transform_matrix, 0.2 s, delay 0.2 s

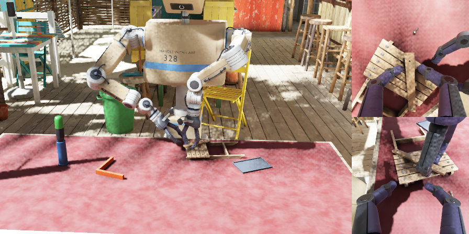R 270 7 45, 9 76 -65, 99 -12 0, 58, tips 0 -37 146, 0 37 147. L 328 59 45, 8 -8 -99, -66 -75 0, 30, tips 0 24 146, 0 -23 147. Base. Camera 1926 194 828, -92 -12 -37, -13 99 0
right matrix: 0.073 0.993 0.089 0.270 0.644 -0.116 0.757 0.007 0.762 0.002 -0.648 0.045; gripper: 0.058; thumb: 0.000 -0.037 0.146; index: 0.000 0.037 0.147
left matrix: 0.743 -0.663 0.085 0.328 -0.659 -0.748 -0.076 0.059 0.114 0.000 -0.994 0.045; gripper: 0.030; thumb: 0.000 0.024 0.146; index: 0.000 -0.023 0.147
base: 0.000 0.000 0.000

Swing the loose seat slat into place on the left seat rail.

right matrix: 0.073 0.993 0.091 0.269 0.644 -0.116 0.757 0.007 0.762 0.003 -0.648 0.044; gripper: 0.057; thumb: 0.000 -0.036 0.146
left matrix: 0.744 -0.663 0.086 0.329 -0.659 -0.749 -0.076 0.059 0.115 0.000 -0.993 0.046; gripper: 0.021; thumb: 0.000 0.019 0.145; index: 0.000 -0.017 0.145
